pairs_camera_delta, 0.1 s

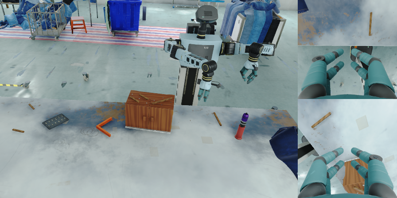R 345 -7 1518, -4 83 56, -42 49 -76, 17, tips 19 -16 131, 19 16 131, -19 16 131, -19 -17 131. L 682 -145 1653, -5 83 56, -100 -5 -1, 17, tips 18 17 131, 19 -17 131, -19 -16 131, -19 17 131. Base. Camera 1832, 5 -83 -56

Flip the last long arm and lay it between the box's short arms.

R: position x=+0 y=+0 z=+0 rotation rx=+0.0 ry=+0.0 rz=+0.1 grip=-1 thumb thumb_x=+0 thumb_y=+0 thumb_z=+0 index index_x=+0 index_y=-1 index_z=+0 middle middle_x=+0 middle_y=+0 middle_z=+0 ring ring_x=+0 ring_y=+0 ring_z=+0 | L: position x=-2 y=+2 z=+1 rotation rx=+0.0 ry=+0.0 rz=+0.1 grip=+1 thumb thumb_x=+0 thumb_y=+0 thumb_z=-1 index index_x=+0 index_y=+0 index_z=-1 middle middle_x=+0 middle_y=+0 middle_z=+0 ring ring_x=+0 ring_y=+0 ring_z=+0 | base forward=+0 left=+0 turn_left=+0.0
